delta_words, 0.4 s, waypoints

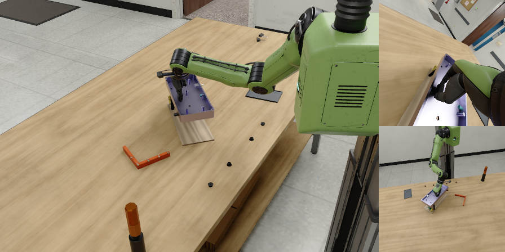R -67 800 1334, 10 99 1, -20 2 98, 11, tips 15 29 124, 15 65 125, 7 45 63, -10 43 56. Base. Camera 937, -2 58 81, 100 4 0

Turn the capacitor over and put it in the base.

R down 3 near 1 tipaway 0 close 11t501514496i502487496m500499501r500500501 B500500500
